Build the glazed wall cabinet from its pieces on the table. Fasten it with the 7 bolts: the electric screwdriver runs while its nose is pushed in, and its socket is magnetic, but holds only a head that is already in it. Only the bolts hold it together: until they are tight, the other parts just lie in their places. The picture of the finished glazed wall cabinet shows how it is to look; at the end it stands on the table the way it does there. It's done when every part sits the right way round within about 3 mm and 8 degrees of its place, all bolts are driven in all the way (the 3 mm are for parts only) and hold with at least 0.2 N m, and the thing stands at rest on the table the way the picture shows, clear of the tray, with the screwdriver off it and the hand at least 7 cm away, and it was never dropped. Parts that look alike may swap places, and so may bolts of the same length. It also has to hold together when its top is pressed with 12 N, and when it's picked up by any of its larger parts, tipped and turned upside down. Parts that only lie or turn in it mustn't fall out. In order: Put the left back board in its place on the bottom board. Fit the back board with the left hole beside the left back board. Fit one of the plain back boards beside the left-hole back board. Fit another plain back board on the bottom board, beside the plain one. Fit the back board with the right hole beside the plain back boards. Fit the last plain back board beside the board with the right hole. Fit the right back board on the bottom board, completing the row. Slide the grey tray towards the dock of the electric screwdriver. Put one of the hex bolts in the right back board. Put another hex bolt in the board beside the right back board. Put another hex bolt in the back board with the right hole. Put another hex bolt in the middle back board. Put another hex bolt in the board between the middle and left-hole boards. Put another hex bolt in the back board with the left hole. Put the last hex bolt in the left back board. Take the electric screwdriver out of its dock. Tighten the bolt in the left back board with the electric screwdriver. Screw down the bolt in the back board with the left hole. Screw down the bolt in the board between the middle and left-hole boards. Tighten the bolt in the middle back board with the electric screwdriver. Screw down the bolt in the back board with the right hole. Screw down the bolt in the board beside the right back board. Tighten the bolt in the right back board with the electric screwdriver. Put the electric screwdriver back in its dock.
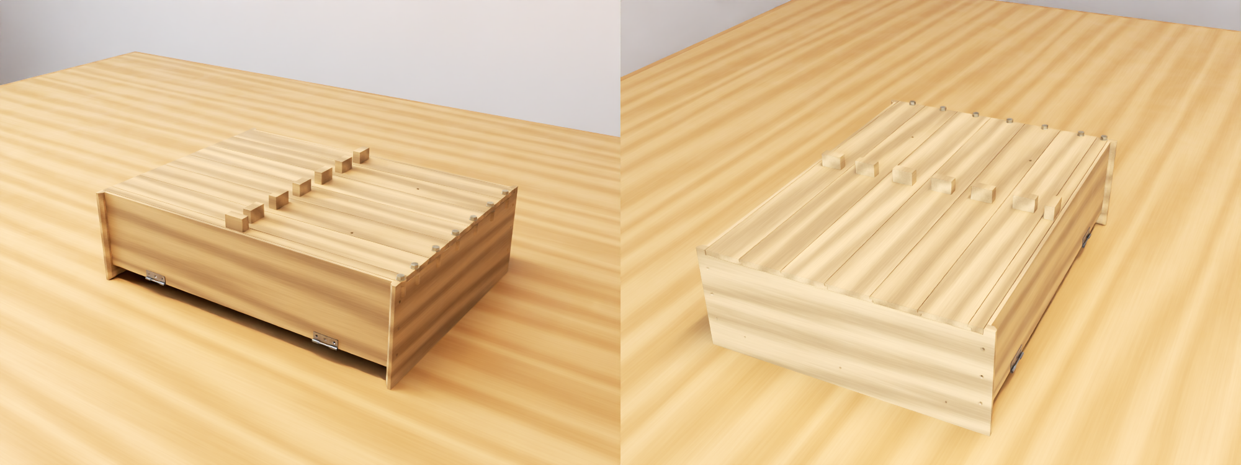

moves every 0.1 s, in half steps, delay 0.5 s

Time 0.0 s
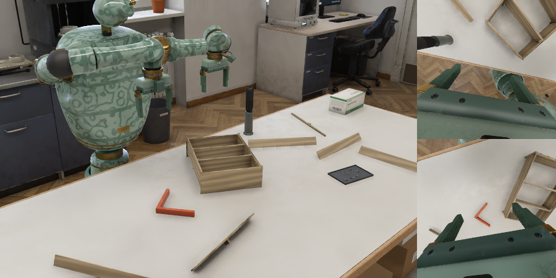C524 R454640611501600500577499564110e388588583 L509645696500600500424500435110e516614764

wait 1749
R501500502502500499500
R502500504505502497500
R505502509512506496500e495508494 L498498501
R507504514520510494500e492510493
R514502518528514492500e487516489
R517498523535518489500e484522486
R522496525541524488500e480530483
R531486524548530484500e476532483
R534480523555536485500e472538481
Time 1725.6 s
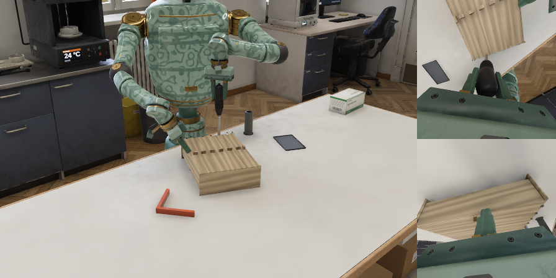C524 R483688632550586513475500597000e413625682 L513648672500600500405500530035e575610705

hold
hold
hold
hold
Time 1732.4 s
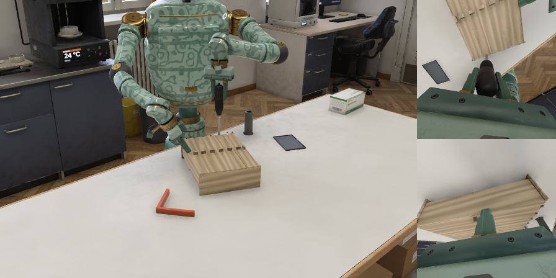C524 R483688632550586513475500597000e413625682 L513648672500600500405500530035e575610705

hold
hold
hold
hold
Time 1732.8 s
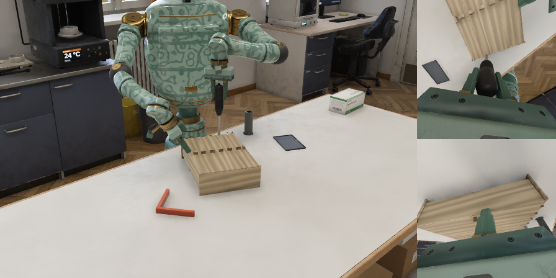C524 R483688632550586513475500597000e413625682 L513648672500600500405500530035e575610705

hold
hold
hold
hold
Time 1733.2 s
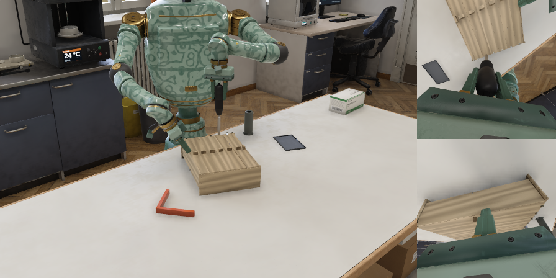C524 R483688632550586513475500597000e413625682 L513648672500600500405500530035e575610705

hold
hold
hold
hold
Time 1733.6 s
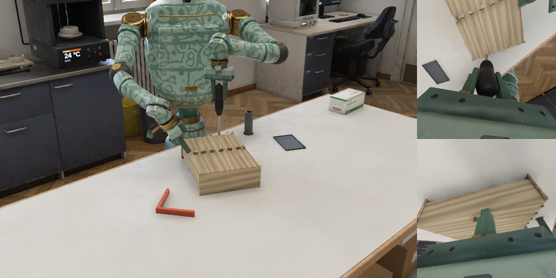C524 R483688632550586513475500597000e413625682 L513648672500600500405500530035e575610705

hold
hold
hold
hold
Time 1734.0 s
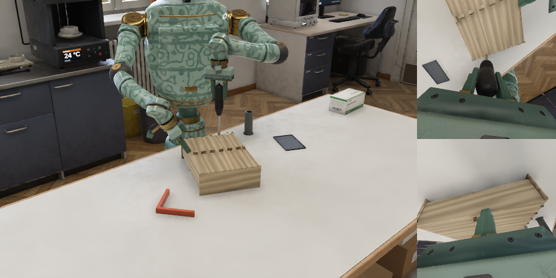C524 R483688632550586513475500597000e413625682 L513648672500600500405500530035e575610705

hold
hold
hold
hold
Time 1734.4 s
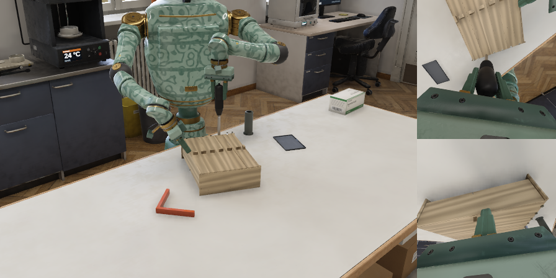C524 R482688632550586513475500597000e413625682 L513648672500600500405500530035e575610705

hold
hold
hold
hold
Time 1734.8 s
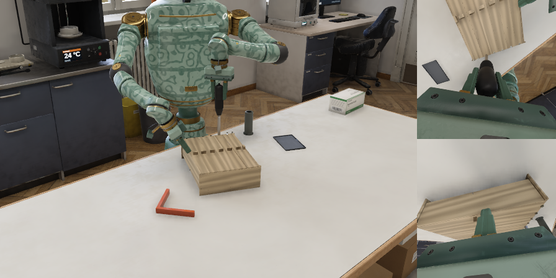C524 R482688632550586513475500597000e413625682 L513648672500600500405500530035e575610705

hold
hold
hold
hold
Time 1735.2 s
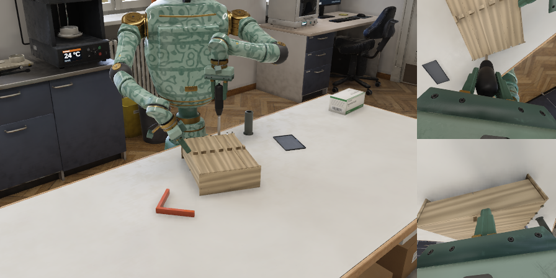C524 R482688632550586513475500597000e413625682 L513648672500600500405500530035e575610705

hold
hold
hold
hold
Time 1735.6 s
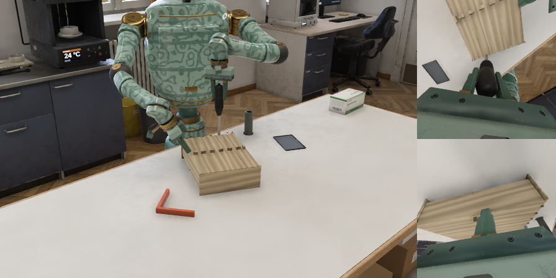C524 R482688632550586513475500597000e413625682 L513648672500600500405500530035e575610705

hold
hold
hold
hold
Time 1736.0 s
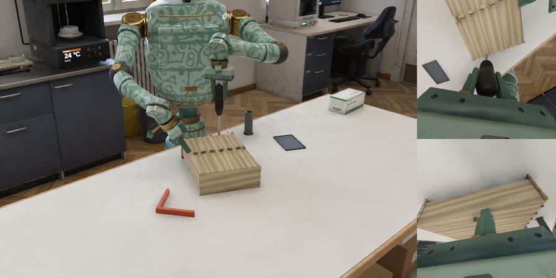C524 R482688632550586513475500597000e413625682 L513648672500600500405500530035e575610705

hold
hold
hold
hold
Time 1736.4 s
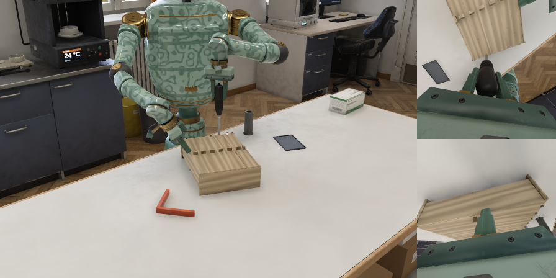C524 R482688632550586513475500597000e413625682 L513648672500600500405500530035e575610705

hold
L500502500
L500496500
L500494500
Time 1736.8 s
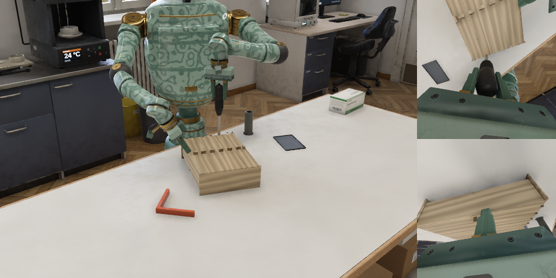C524 R482688632550586513475500597000e413625682 L513648672500600500405500530035e575610705

L500490500
L500482500
L500474500
L507478501500504500500
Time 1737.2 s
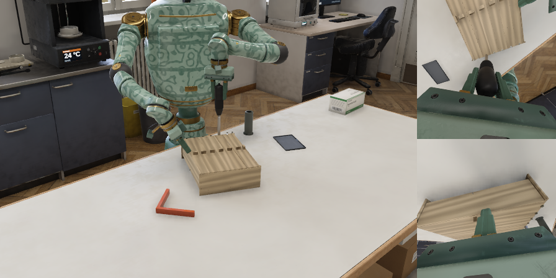C524 R482688632550586513475500597000e413625682 L513647672500600500405500530035e575609705

L515486499500508500500
L518490500500510500500
L516492501500510500500
L516492501500510500500e508506507
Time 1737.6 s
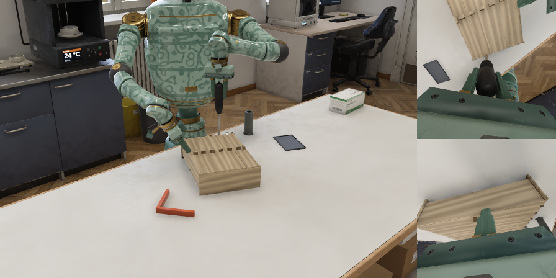C524 R482688632550586513475500597000e413625682 L513645672500600500405500530035e575606705

L518492500500510500500
L518492500500510500500
L516492501500508500500
hold
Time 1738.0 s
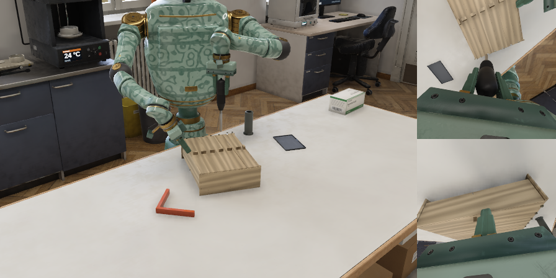C524 R482688632550586513475500597000e413625682 L516642672500600500407500536035e578605706

L503498501500502500500
L500498500
hold
hold
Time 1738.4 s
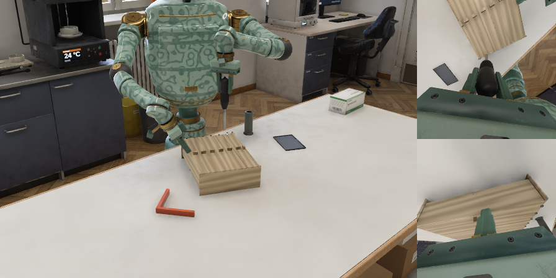C524 R482688632550586513475500597000e413625682 L519641672500600500409500542035e579606707

hold
hold
hold
hold
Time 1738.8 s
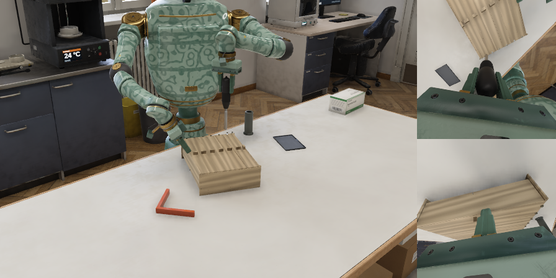C524 R482688632550586513475500597000e413625682 L520641672500600500410500544035e580606707

hold
hold
hold
hold
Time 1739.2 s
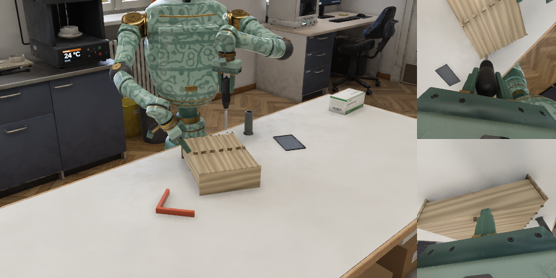C524 R482688632550586513475500597000e413625682 L520641672500600500410500544035e580606707

hold
hold
hold
hold
